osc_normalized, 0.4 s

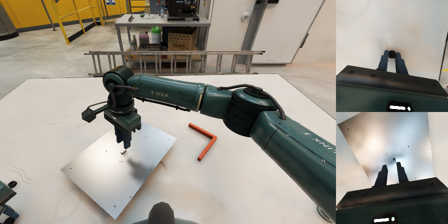R 435 129 112, -11 12 -99, 66 75 2, 26. L 255 421 20, 0 0 -100, -87 50 0, 20. Base. Camera 114 -3 507, 76 -3 -65, -3 -100 0

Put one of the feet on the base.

[0.003, -0.151, 0.103, 0.496, 0.412, -0.404, 0.53, 0.078, -0.071, 0.273, -0.163, 0.058, 0.065, 0.84, 0.000, 0.000, 0.000]
